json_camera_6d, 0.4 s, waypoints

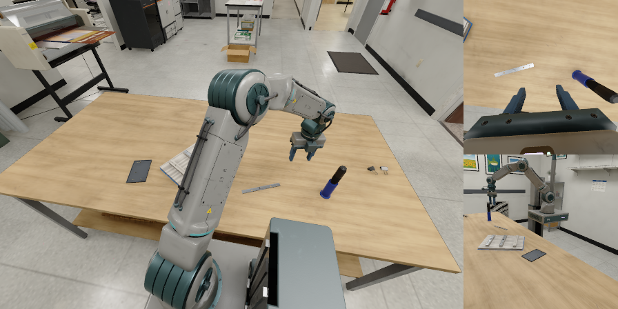R 277 12 754, -1 67 74, 100 -3 4, 62. Base. Head -80 47. Camera 784, 0 -69 -73
{"arm": {"position": [0.277, 0.012, 0.754], "rotation": [-0.050, -0.737, 0.674, 0.999, -0.032, 0.040], "gripper": 0.062}, "base": [0.000, 0.000, 0.000], "head": [-1.395, 0.816]}

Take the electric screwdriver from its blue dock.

{"arm": {"position": [0.438, 0.028, 0.721], "rotation": [-0.061, -0.727, 0.684, 0.998, -0.040, 0.046], "gripper": 0.062}, "base": [0.000, 0.000, 0.000], "head": [-1.395, 0.816]}
